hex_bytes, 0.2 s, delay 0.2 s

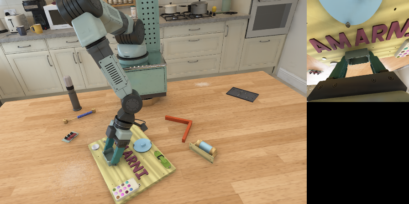R -194 538 490, -42 87 -27, 54 0 -84, 64. Camera 575, -4 54 84, 100 7 0

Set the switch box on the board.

8008008007F78007F2354
